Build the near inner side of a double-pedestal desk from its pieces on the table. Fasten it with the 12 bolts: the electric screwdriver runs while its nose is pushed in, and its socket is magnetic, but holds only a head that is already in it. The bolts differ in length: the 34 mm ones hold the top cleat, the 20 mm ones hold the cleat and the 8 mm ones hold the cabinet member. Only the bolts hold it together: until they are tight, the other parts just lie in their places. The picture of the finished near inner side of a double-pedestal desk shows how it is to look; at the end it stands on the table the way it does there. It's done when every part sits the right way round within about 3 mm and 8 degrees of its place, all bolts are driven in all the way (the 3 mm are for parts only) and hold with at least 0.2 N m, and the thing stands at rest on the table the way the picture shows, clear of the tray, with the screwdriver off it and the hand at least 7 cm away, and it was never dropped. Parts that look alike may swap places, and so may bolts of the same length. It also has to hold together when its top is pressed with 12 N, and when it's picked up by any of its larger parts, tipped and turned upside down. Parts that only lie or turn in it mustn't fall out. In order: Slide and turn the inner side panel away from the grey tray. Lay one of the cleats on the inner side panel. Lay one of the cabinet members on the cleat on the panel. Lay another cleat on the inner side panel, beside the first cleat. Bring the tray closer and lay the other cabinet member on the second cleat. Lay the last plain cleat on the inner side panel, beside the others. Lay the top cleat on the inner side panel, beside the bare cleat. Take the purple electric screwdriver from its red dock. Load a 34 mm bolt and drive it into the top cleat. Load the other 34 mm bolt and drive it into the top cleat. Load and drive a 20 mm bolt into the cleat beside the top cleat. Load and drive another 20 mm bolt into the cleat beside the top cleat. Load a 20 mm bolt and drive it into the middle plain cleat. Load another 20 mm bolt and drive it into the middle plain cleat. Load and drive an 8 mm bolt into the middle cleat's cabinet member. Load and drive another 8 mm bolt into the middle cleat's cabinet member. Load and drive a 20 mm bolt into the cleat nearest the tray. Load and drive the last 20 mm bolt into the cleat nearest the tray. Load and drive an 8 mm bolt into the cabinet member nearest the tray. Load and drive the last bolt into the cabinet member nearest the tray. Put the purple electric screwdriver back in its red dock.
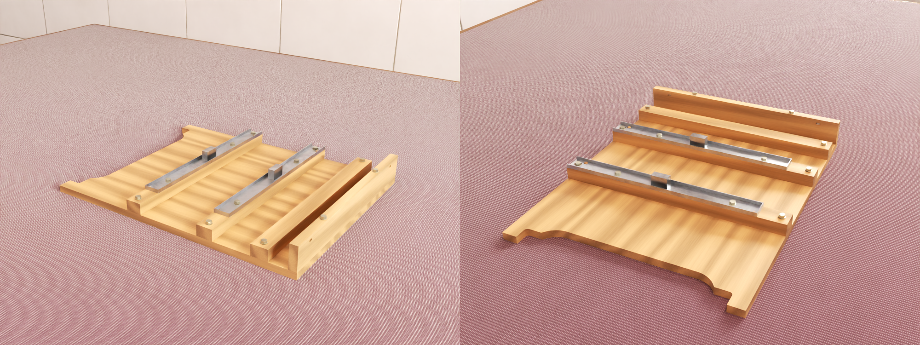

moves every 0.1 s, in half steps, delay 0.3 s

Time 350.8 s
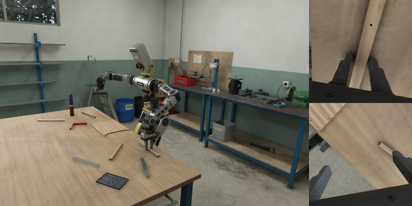C515 R372638772500600500401500487110e380582844 L493679609500600500417500444031e538592655

hold
hold
L500500500500500500492
hold
L500500500500500500492
hold
L500500500500500500492
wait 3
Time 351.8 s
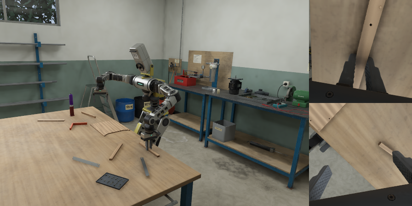C515 R372638772500600500401500486110e380582844 L493679609500600500417500444018e538592655

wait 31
L500496500
L500488500
L500476500
L498464500500502500500
L495458505502510500500
L489456514500518500500
L480460524500530498500
